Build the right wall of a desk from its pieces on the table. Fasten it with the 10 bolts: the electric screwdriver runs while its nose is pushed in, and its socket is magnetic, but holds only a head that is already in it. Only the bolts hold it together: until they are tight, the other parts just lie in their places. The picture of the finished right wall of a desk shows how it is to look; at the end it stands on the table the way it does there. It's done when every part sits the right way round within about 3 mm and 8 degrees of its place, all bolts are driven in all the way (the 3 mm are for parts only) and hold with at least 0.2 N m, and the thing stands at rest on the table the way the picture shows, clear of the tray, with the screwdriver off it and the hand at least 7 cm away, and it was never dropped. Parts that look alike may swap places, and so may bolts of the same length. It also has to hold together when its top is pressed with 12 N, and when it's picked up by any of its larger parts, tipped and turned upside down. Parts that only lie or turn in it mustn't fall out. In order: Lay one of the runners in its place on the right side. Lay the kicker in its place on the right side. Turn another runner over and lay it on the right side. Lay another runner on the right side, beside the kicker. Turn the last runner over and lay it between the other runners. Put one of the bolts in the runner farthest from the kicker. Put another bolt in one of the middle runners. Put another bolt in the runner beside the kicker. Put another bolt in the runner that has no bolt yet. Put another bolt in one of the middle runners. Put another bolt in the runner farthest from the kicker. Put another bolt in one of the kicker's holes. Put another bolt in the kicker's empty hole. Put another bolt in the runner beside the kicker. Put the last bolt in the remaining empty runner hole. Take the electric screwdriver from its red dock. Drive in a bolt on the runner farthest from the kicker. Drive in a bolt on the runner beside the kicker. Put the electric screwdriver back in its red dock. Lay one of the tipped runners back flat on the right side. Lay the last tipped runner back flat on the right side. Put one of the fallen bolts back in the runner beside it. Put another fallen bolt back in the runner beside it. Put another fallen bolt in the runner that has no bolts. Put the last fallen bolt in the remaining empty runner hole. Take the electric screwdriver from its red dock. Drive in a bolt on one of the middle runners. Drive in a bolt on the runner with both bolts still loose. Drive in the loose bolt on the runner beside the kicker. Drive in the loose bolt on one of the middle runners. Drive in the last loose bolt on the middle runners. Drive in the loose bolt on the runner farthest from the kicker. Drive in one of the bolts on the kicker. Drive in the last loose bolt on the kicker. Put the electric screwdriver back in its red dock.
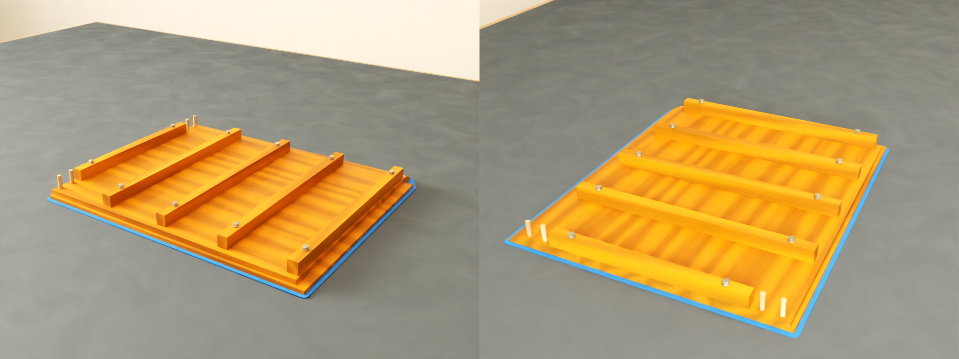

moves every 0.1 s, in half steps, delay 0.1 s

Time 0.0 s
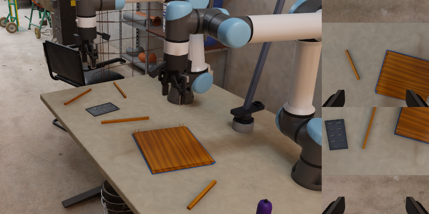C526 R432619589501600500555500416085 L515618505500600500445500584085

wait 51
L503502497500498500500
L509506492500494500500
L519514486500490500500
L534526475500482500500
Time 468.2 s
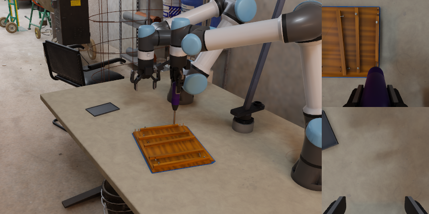C526 R489665640500600500595500531083 L524648603500600500469500595036

hold
hold
hold
hold
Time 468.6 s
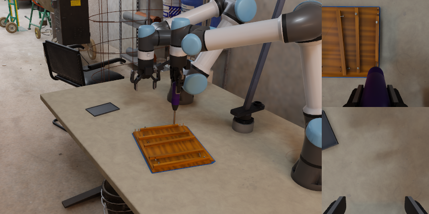C526 R489665640500600500595500531083 L524648603500600500469500595036

hold
hold
hold
hold
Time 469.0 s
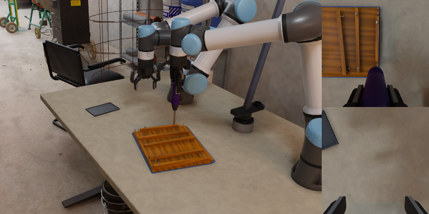C526 R489665640500600500595500531083 L524648603500600500469500595036

hold
hold
hold
hold
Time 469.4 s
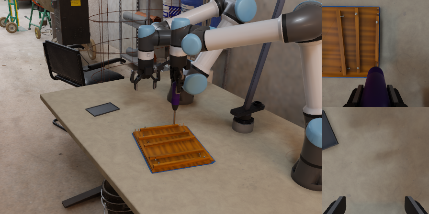C526 R489665640500600500595500531083 L524648603500600500469500595036

hold
hold
hold
hold
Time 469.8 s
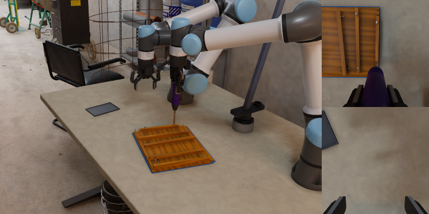C526 R489665640500600500595500531083 L524648603500600500469500595036

hold
hold
hold
hold
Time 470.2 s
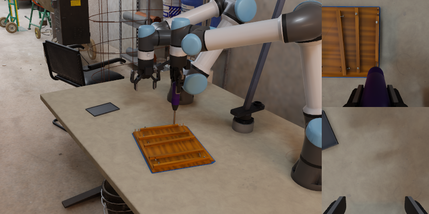C526 R489665640500600500595500531083 L524648603500600500469500595036

hold
hold
hold
hold
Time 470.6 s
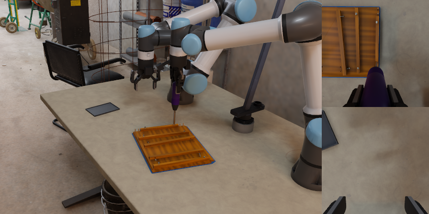C526 R489665640500600500595500531083 L524648603500600500469500595036

hold
hold
hold
hold
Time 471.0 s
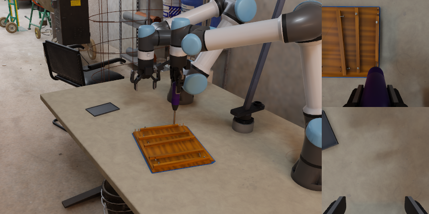C526 R489665640500600500595500531083 L524648603500600500469500595036

hold
hold
hold
hold
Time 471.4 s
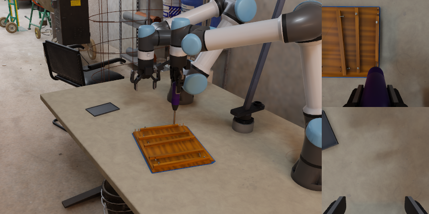C526 R489665640500600500595500531083 L524648603500600500469500595036

hold
hold
hold
hold
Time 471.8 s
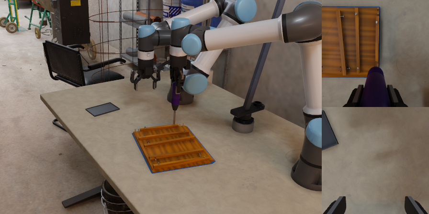C526 R489665640500600500595500531083 L524648603500600500469500595036

hold
hold
hold
hold
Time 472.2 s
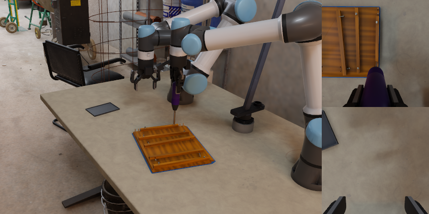C526 R489665640500600500595500531083 L524648603500600500469500595036

hold
hold
hold
hold
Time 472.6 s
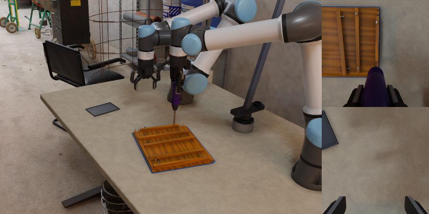C526 R489665640500600500595500531083 L524648603500600500469500595036

hold
hold
hold
hold
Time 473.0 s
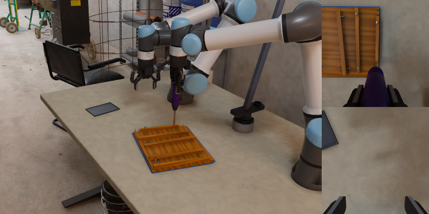C526 R489665640500600500595500531083 L524648603500600500469500595036

hold
hold
hold
hold
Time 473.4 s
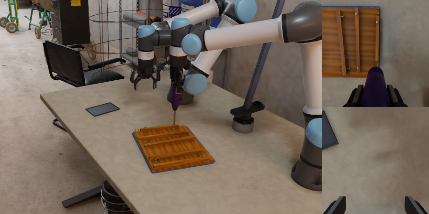C526 R489665640500600500595500531083 L524648603500600500469500595036

hold
hold
hold
hold
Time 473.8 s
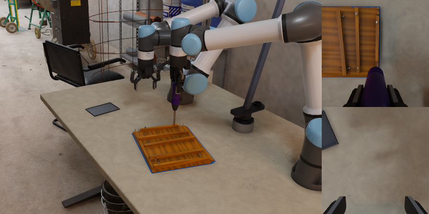C526 R489665640500600500595500531083 L524648603500600500469500595036

hold
hold
hold
hold
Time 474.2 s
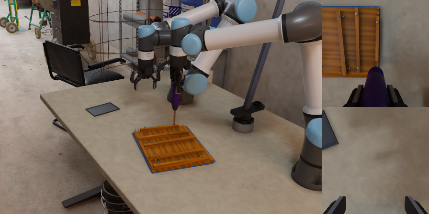C526 R489665640500600500595500531083 L524648603500600500469500595036

hold
hold
hold
hold
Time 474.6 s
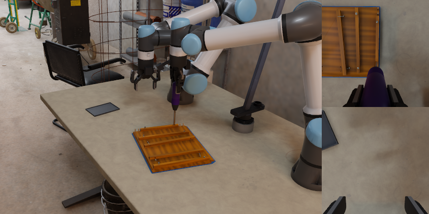C526 R489665640500600500595500531083 L524648603500600500469500595036

hold
hold
hold
hold
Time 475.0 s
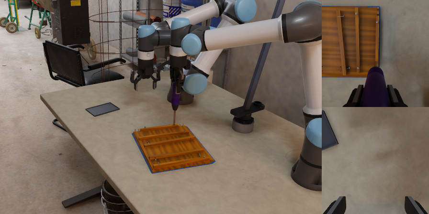C526 R489665640500600500595500531083 L524648603500600500469500595036

hold
hold
hold
hold
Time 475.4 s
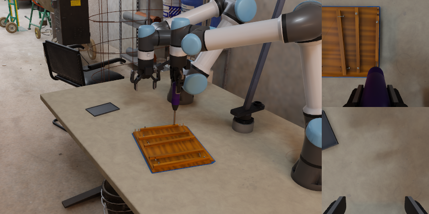C526 R489665640500600500595500531083 L524648603500600500469500595036

hold
hold
hold
hold
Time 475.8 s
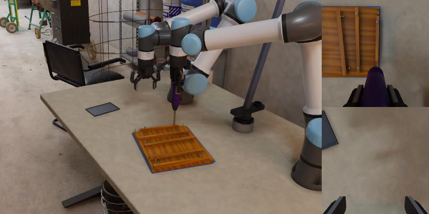C526 R489665640500600500595500531083 L524648603500600500469500595036

hold
hold
hold
hold
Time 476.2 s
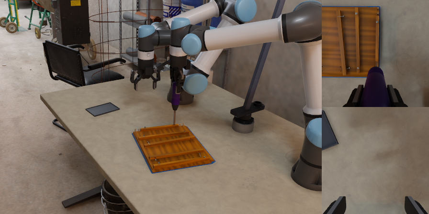C526 R489665640500600500595500531083 L524648603500600500469500595036

hold
hold
hold
hold
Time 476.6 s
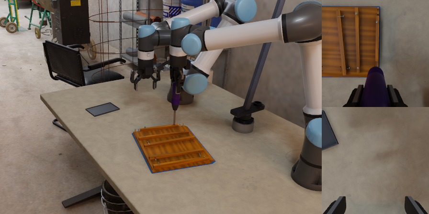C526 R489665640500600500595500531083 L524648603500600500469500595036

hold
hold
hold
hold
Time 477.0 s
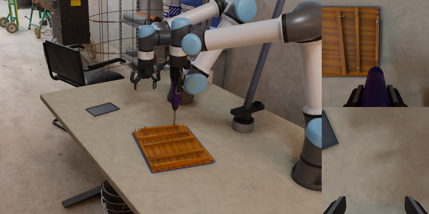C526 R489665640500600500595500531083 L524648603500600500469500595036

hold
hold
hold
hold
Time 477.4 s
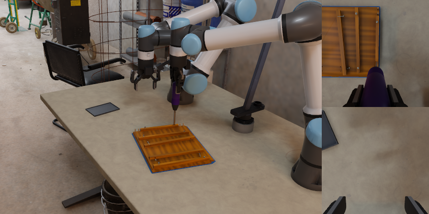C526 R489665640500600500595500531083 L524648603500600500469500595036

hold
hold
hold
hold
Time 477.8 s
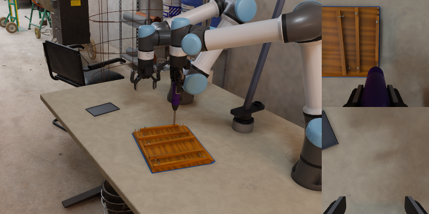C526 R489665640500600500595500531083 L524648603500600500469500595036

L500496500
L500492500
L497484500
L497476503
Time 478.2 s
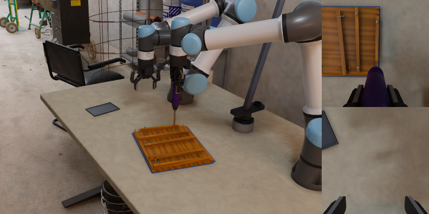C526 R489665640500600500595500531083 L524647603500600500469500595036

L497474503
L496476504
L496484501
L496492501
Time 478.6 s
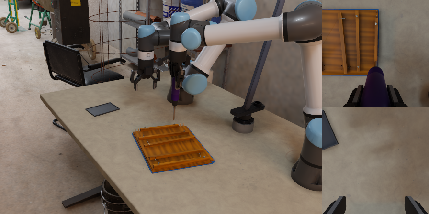C526 R489665640500600500595500531083 L523643603500600500469500595036

L496496501
hold
hold
hold
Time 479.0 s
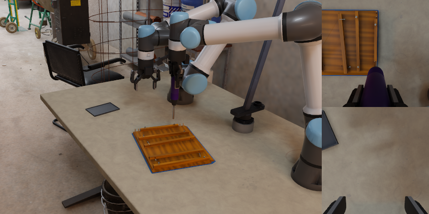C526 R489665640500600500595500531083 L523642604500600500469500595036

hold
hold
hold
hold
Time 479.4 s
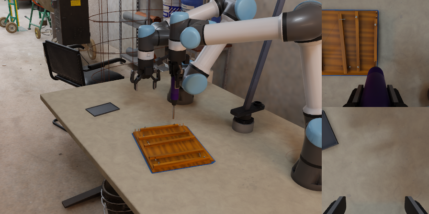C526 R489665640500600500595500531083 L523642604500600500469500595036

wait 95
L500496500
L500490500
L500482500
L500468497
L502456493
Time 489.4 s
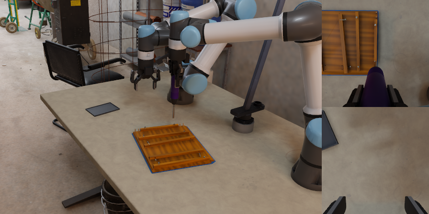C526 R489665640500600500595500531083 L523641604500600500469500595036

L506454476
L512462457
L517474434
L519488419
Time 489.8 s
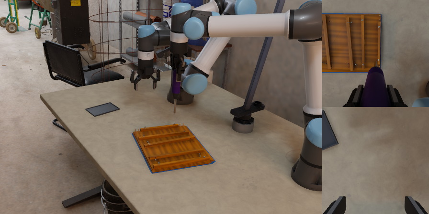C526 R489665640500600500595500531083 L524632598500600500469500595036

L521492409
L525494408
L528494403
L529492400
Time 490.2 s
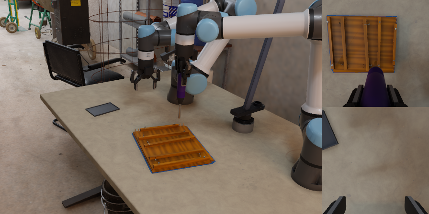C526 R489665640500600500595500531083 L529630580500600501469499595036

L528490403
L527490401497500500500
L527492401
L526494402
